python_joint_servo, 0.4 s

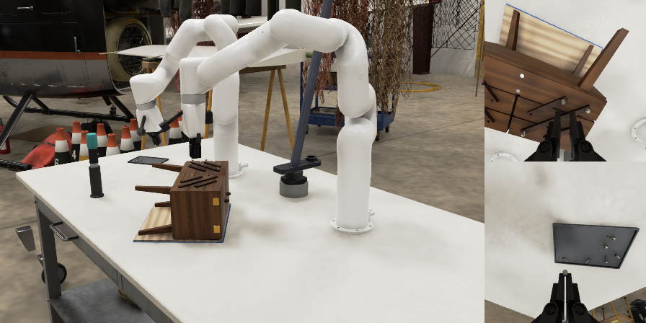R joints -35 -5 -28 145 -24 46 99, 185 -671 98, -26 -5 -97, 57 -82 -10, 2. L joints 57 5 -4 115 1 60 -144, 356 -59 206, 0 -1 -100, -28 -96 1, 12. Camera 1191 1366 635, -56 -78 -27, -81 58 -2
right.servo_j([-0.618, -0.082, -0.481, 2.532, -0.417, 0.796, 1.734])
right.gripper.move(0.002)
left.servo_j([0.987, 0.081, -0.070, 2.010, 0.010, 1.047, -2.517])
left.gripper.move(0.012)

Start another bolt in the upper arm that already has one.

right.servo_j([-0.529, -0.227, -0.445, 2.503, -0.163, 1.105, 1.486])
right.gripper.move(0.000)
left.servo_j([1.020, 0.038, -0.048, 1.991, -0.004, 1.115, -1.667])
left.gripper.move(0.013)
